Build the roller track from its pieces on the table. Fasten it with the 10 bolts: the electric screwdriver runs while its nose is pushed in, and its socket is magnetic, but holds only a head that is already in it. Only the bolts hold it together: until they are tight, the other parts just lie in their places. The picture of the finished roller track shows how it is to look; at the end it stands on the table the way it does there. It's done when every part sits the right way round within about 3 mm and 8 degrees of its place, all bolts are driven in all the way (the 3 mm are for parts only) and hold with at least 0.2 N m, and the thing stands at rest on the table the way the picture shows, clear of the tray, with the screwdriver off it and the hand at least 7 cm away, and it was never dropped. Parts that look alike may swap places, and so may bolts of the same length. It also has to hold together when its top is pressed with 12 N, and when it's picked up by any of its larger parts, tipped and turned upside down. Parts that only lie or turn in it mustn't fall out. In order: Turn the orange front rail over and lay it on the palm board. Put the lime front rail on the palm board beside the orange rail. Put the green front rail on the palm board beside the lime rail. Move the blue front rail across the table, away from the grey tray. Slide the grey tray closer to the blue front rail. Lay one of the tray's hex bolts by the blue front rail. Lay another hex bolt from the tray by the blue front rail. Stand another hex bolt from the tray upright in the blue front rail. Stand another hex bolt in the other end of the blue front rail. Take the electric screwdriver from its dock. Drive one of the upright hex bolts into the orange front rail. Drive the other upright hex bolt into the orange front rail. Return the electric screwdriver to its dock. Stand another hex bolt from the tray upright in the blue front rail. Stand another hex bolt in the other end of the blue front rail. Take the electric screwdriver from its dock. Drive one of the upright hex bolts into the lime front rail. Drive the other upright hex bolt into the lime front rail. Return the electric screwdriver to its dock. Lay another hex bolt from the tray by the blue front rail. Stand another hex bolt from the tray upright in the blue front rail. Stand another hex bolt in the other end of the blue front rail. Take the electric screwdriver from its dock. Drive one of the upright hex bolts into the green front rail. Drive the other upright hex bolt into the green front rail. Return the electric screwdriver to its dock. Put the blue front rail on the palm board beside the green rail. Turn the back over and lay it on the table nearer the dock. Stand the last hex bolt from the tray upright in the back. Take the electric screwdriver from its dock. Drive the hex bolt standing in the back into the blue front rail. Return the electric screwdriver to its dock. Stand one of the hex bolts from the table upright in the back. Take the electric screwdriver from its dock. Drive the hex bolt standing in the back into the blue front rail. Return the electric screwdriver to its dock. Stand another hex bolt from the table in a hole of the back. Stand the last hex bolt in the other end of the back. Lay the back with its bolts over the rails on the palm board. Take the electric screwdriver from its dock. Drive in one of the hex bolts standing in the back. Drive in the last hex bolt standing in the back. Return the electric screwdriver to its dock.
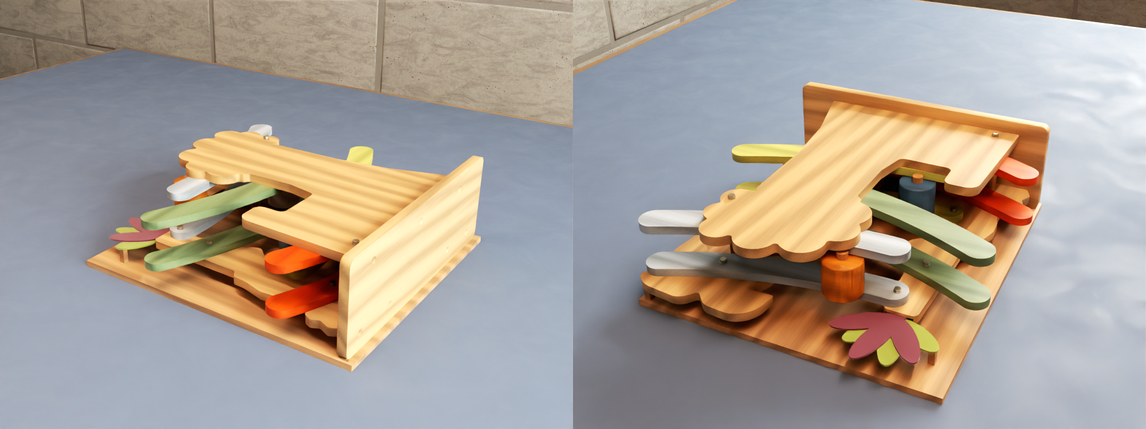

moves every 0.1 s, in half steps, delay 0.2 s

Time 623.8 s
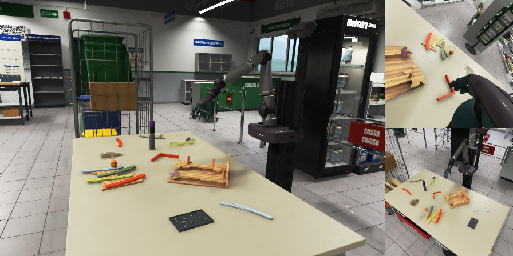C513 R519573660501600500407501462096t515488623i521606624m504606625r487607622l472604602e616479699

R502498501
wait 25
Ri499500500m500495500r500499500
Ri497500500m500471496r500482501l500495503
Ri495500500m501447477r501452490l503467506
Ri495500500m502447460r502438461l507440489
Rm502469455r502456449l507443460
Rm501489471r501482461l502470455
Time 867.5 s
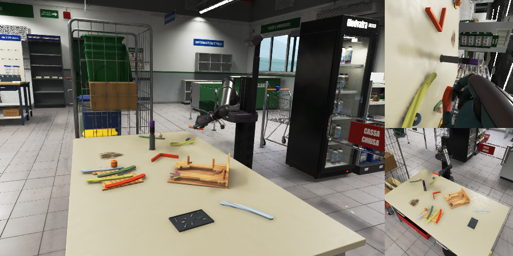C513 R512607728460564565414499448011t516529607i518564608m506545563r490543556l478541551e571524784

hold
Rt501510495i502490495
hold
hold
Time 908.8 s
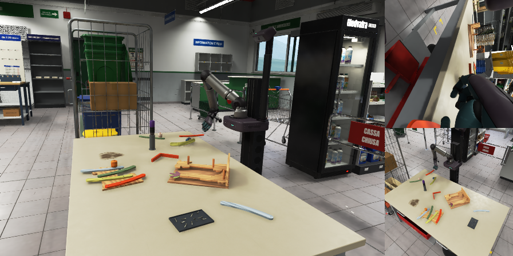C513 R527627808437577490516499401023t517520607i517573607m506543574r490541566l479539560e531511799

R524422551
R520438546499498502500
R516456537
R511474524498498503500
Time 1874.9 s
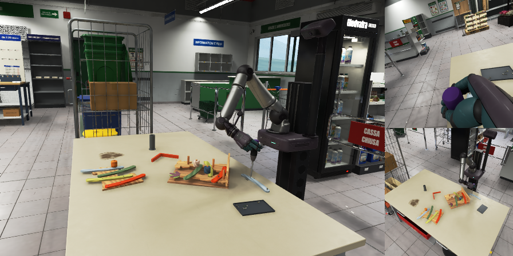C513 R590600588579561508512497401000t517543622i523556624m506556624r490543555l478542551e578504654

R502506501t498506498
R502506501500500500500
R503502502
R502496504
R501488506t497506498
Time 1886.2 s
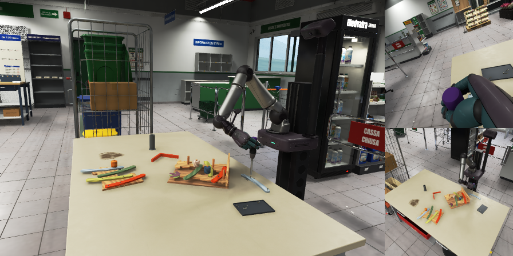C513 R587596586583555512513503401000t516542622i523555625m506557624r490543556l478542551e577505652

hold
hold
hold
hold
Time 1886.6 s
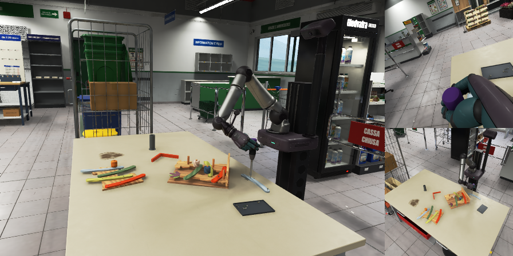C513 R587597586583554512513503401000t516542622i523555625m506557624r490543556l478542551e576506652

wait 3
R501498503
R501500503500502500500
hold
R501502503
R501502503
R501504503
R501504506497500501500
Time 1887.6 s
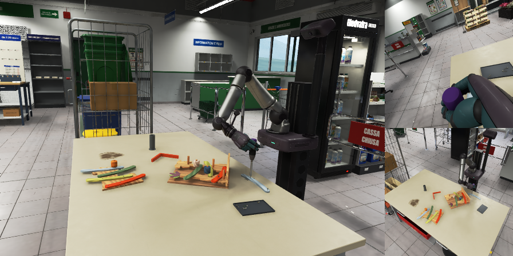C513 R587598586583554512512503401000t516542622i523555625m506557624r490543556l478542551e576506652

R501504513492500502500
R500508522487502501500
R501510527484502502500
R502512523487502501500
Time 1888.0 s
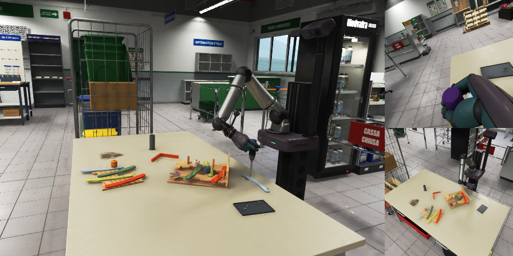C513 R587598587583555510512500401000t516542622i523555625m506557624r490543555l478542551e575507654

R503514514492500502500
R502514504
hold
R502508501
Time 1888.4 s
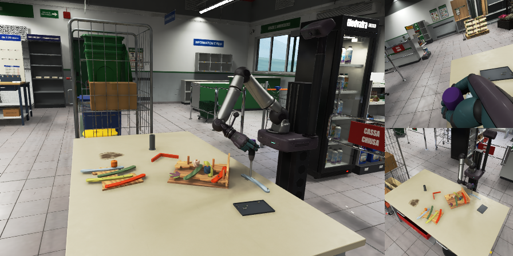C513 R587600590583556505511493401000t517542622i523555624m506557624r490543555l478542551e574508657

hold
R502502504501500498500
R502494504
R504486505
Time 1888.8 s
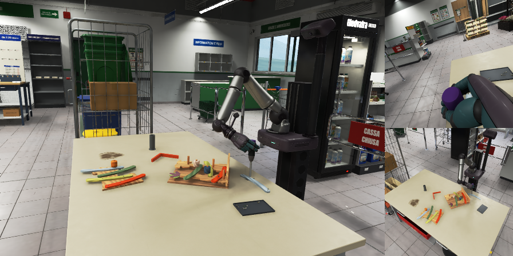C513 R587600589582557505511493401000t517542622i523555624m506557624r490543555l478542551e574508656

R505480503
R505476503
R504470505
R502468504
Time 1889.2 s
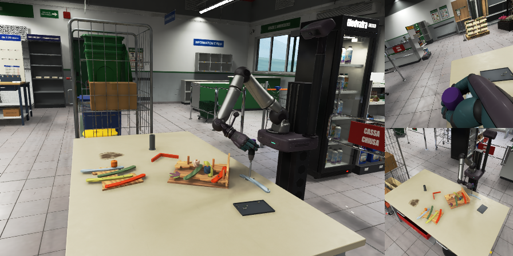C513 R587598590583556506511493401000t516542622i523555624m506557624r490543556l478542551e575506657

R503466502
R504466501
R504468501
R503474502
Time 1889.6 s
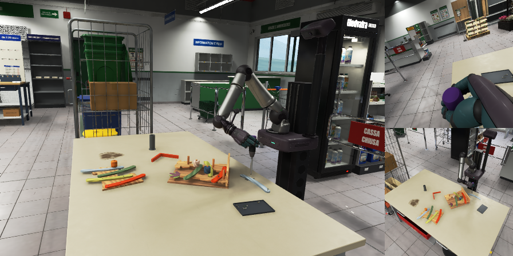C513 R587593590583556506511493401000t516542622i523555624m506557624r490543556l478542551e579503658

hold
hold
hold
hold
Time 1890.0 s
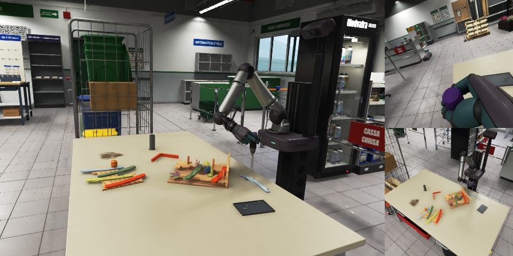C513 R588589590583556506511493401000t516542622i523555624m506557624r490543556l478542551e581501659

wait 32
Ri499496498
hold
hold
Ri500497499
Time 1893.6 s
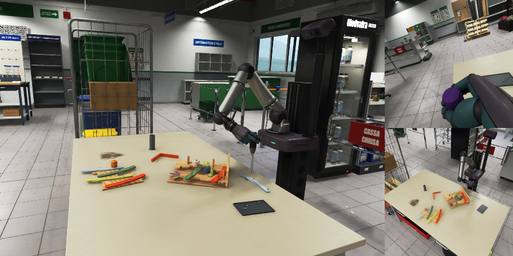C513 R588590590583556506511493401000t516542622i523554624m506557624r490543556l478542551e580501659

hold
hold
hold
hold
hold
hold
R502496501
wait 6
Ri499498499
hold
hold
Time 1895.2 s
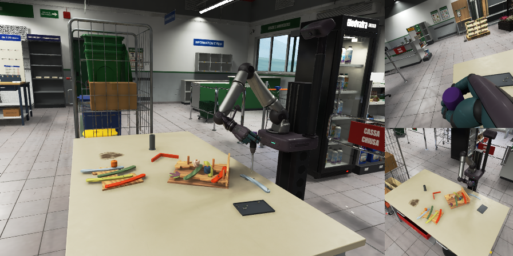C513 R588589590583556506511493401000t516542622i523554624m506557624r490543556l478542551e581501658

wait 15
Ri500498500
hold
hold
Ri500497499
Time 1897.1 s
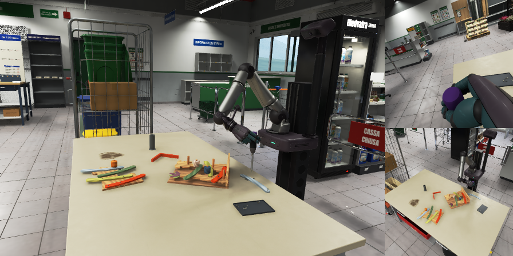C513 R588589590583556506511493401000t516542622i523555624m506557624r490543556l478542551e581501658

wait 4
R501496503
R497490505
R489480510502504501500
R476464515503508502500
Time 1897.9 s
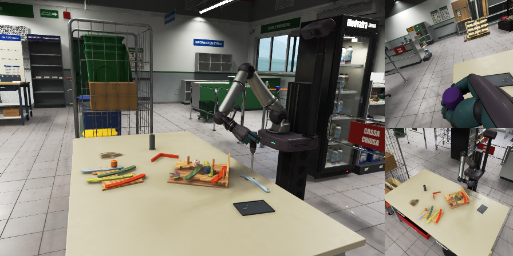C513 R588589590583556506511493401000t516542622i524555624m506557624r490543556l478542551e581501659

R460446521506514502500
R442432529511522502500
R428426534512528503500
R416428540512534503500
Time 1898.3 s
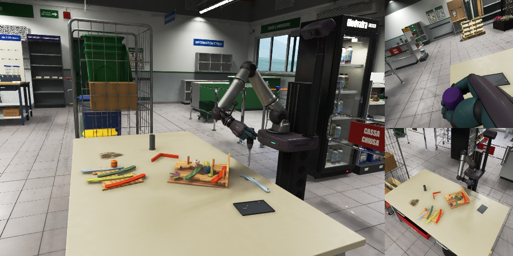C513 R582581593583556502504497400000t516542622i524555624m506557624r490543556l478542551e586497661

R405436546512536503500
R398446550511540502500
R393460549509542501500t500507498
R390478547506542502500
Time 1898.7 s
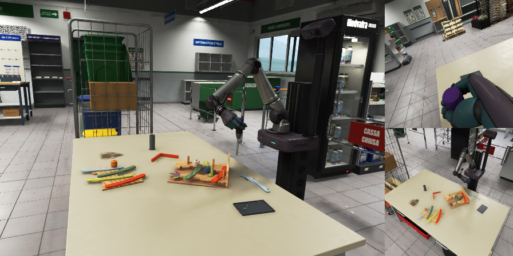C513 R568571599581558490486503401000t516542622i524555624m506557624r490543556l478542551e591493664

R390496543503544502500e485512512
R395518536501542503500
R406538527497540501500
R420556519494536498500
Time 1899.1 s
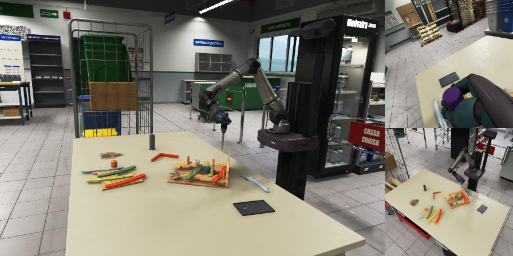C513 R546569606575559470458507409000t516542623i524555624m506557624r490543556l478542551e590494668

R435566515492530497500
R456566509492522497500
R472558503494514498500
R487546501496508499500
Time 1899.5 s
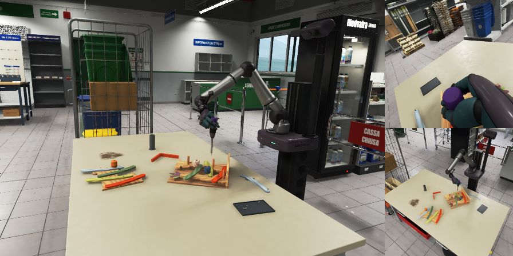C513 R535578608569556455443505418000t516542623i524555624m506557624r490543556l478542551e584499670

R496536499
R500522500499502502500
R503514499
hold
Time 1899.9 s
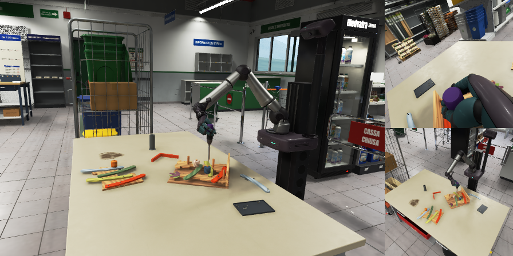C513 R532587608568555451439503421000t516542623i524555624m506557624r490543556l478542551e578504673

hold
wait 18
Rt501508497
hold
hold
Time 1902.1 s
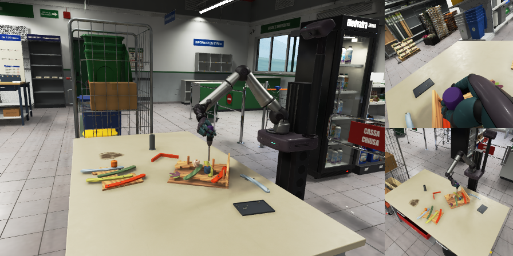C513 R532588608567555450439503421000t516542623i524555624m506557624r490543556l478542551e578504673

hold
R501500503
R500504507502502501500t500507498
R500508512503502499500
R501506510
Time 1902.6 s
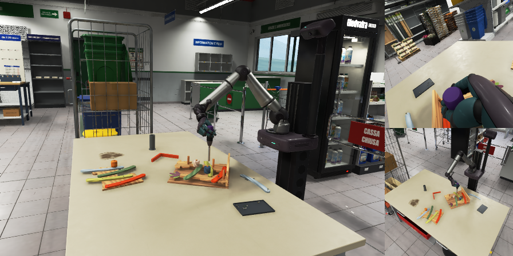C513 R532588609567555450439503421000t517543622i524555624m506557624r490543556l478542551e578505673

R501504506t500507497
hold
hold
hold
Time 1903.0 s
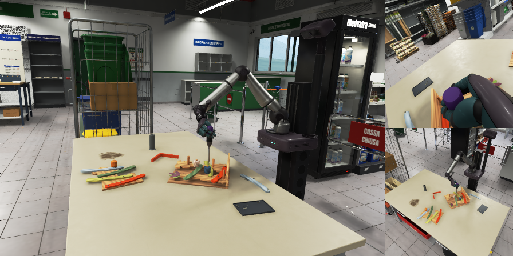C513 R531589610567555450439504421000t517543622i524555624m506557624r490543556l478542551e578505673

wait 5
R500500500
R499502497
R499506497i499497499
R500506500
hold
R502502501
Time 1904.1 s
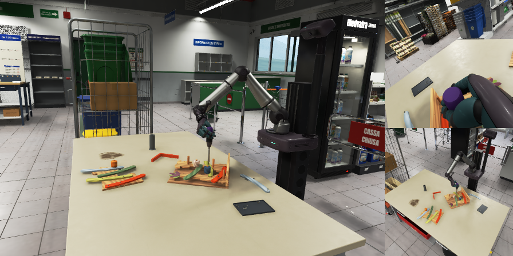C513 R531590609567555450439504421000t517543622i523555624m506557624r490543556l478542551e577506673

hold
hold
hold
Rm500497499
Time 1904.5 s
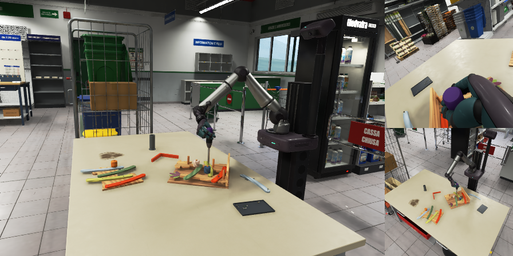C513 R531591609567555450439504421000t517543622i523555624m506557624r490543556l478542551e577506673

R502500501t500514494i499493498m500493497r500500501
R502502501t501518492i498491497m500492496
R502506501
R502508501m499493496
R502508501r499500500
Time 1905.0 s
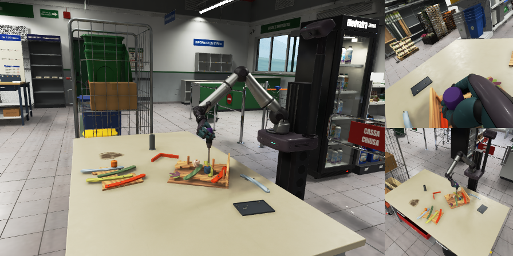C513 R531591609567555450438504421000t517544622i523554624m507556624r490543556l478542551e576506673

R502508501
R502508501
Ri499491496
hold
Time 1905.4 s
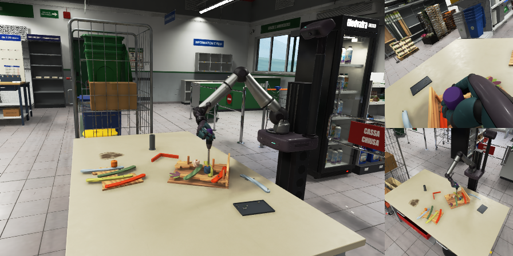C513 R531593609567555450439504421000t517544622i523554624m506556624r489544556l478542551e576507673

hold
Ri498493497
R503504502
hold
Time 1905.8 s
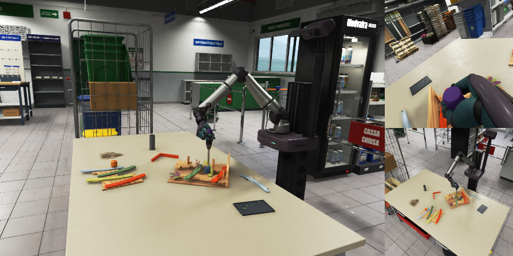C513 R531593609567555450438504421000t517544622i524553623m506556624r489544556l478542551e575507673

hold
hold
R504506501
hold
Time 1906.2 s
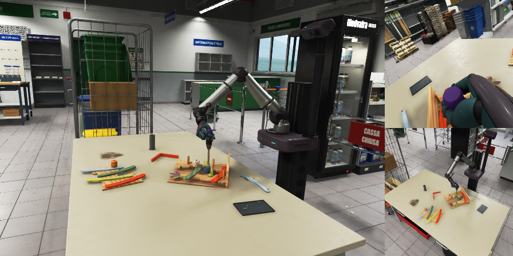C513 R531593609567556450438503421000t517544622i523554623m506556624r489544556l478542551e575507673

hold
hold
hold
hold
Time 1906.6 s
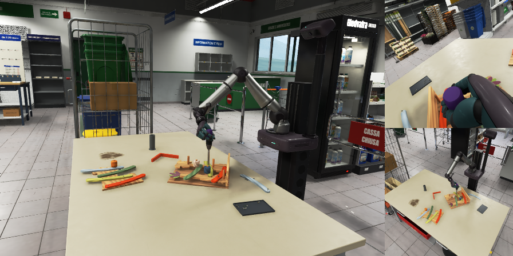C513 R531593609567556450438503421000t517544622i523554623m506556624r489544556l478542551e575507673

Rt500517492
hold
R502506501
Rt500516493m499492496
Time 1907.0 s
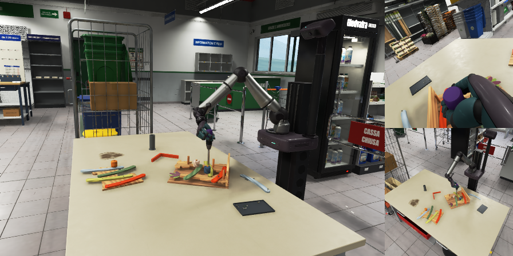C513 R531593609567556450438503421000t517544621i523554623m506556624r489544556l478542551e575507673

hold
hold
hold
hold
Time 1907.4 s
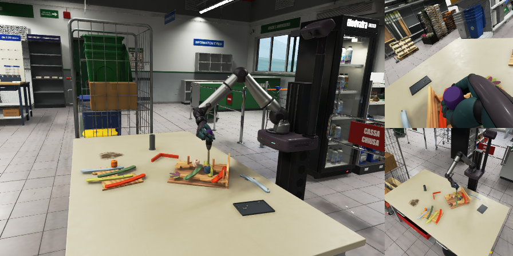C513 R531594609567556450439503421000t517544622i523554623m506556624r489544556l478542551e575507673

hold
hold
R503506502
Rt499516493
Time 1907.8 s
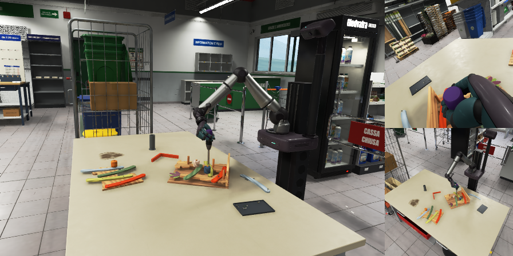C513 R531594609567556450439503421000t517544622i523554623m506556624r489544556l478542551e575507673

hold
hold
hold
hold
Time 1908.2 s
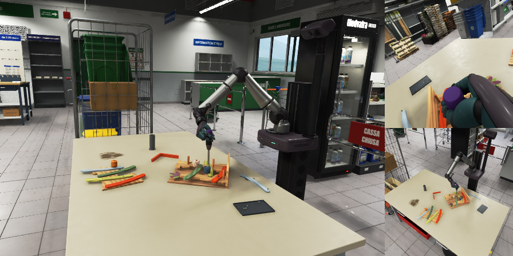C513 R531594609567556450439503421000t517544622i523554623m506556624r489544556l478542551e575508673

hold
hold
R503506502
hold
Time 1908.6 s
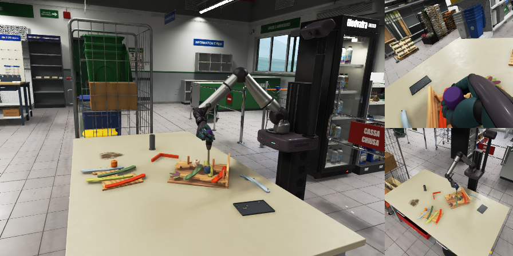C513 R531594609567555450439503421000t517544622i523554623m506556624r489544556l478542551e575508673

hold
hold
hold
hold
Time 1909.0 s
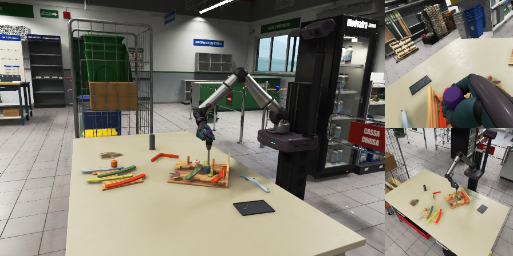C513 R531594609567555450439503421000t517544622i523554623m506556624r489544556l478542551e575508673

hold
hold
R504506501
hold
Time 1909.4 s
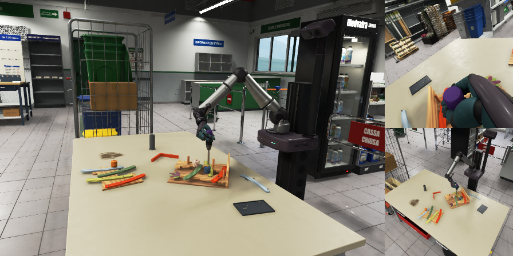C513 R531594609567555450439503421000t517544622i523554623m506556624r489544556l478542551e575508673

Rt499516493
R503504502
hold
Ri499493498
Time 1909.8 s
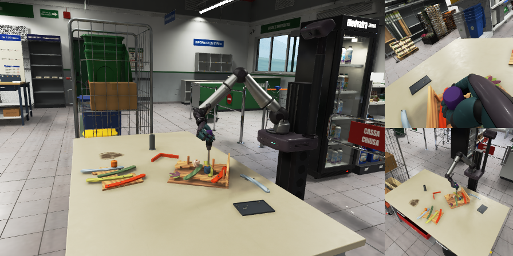C513 R531594609567556450439503421000t517544622i523554623m506556624r489544556l478542551e575508673

hold
R502506501
hold
hold
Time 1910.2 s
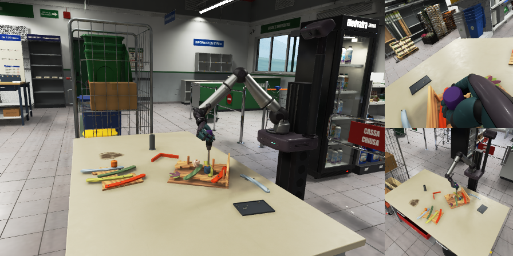C513 R531594609567556450439503421000t517544622i524554624m506556624r489544556l478542551e575508673

hold
hold
Ri498492497
hold
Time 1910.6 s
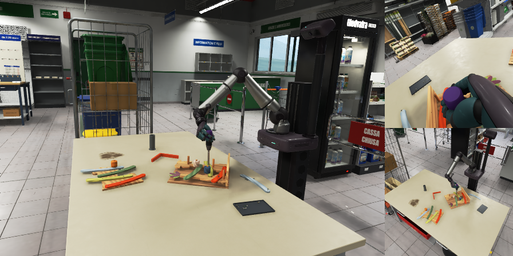C513 R531595609567555450439504421000t517544622i524554624m506556624r489544556l478542551e574508673

hold
hold
hold
Ri498493497
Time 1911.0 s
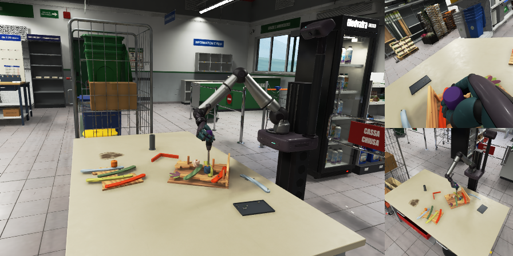C513 R531595609567556451439503421000t515543622i524553624m506554624r489544557l478542551e574508673

hold
hold
R503502502t499513495i499495499m500495497
R503500502t498511496i499496499m500496497
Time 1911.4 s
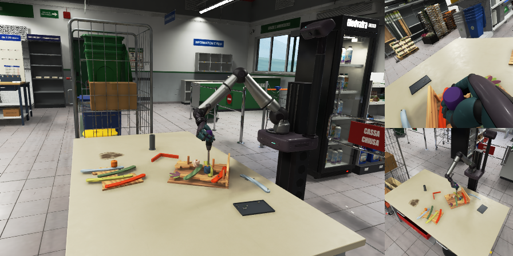C513 R531595609567556450439503421000t516543622i523553623m506555624r489544556l478542551e574508673

R503496502t498509497i499497499m500497498
R503494502t498508497
R503492502m500498498
R503490499t498507497i500497499
R503486499t498507498
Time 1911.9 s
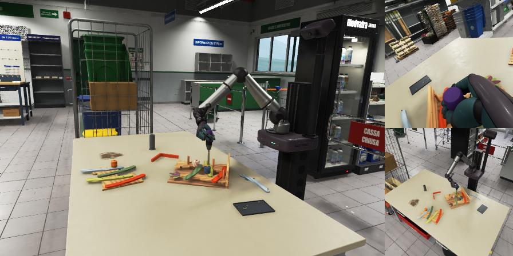C513 R531594609567555451439504421000t516542622i523554624m506555624r489544556l478542551e575508673

R501484498i500498499
R502488501m499498499
R500492500
hold
